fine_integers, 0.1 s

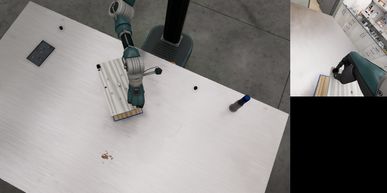R 716 113 180, 1 0 -100, 87 49 1, 5, tips 15 33 125, 16 60 125, 6 45 63, -10 43 56, -22 42 51. Base. Camera 1006 275 1310, -28 -13 -95, -44 90 1
71602,11296,18024,15821,27022,87,467,1493,3295,12472,1553,5998,12542,638,4526,6295,-1032,4305,5597,-2165,4193,5056,0,0,0

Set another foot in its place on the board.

71565,11256,17527,15813,27002,169,0,1617,4233,12161,1667,5046,12260,633,4533,6295,-1045,4331,5588,-2124,4189,5051,-2,-20,0
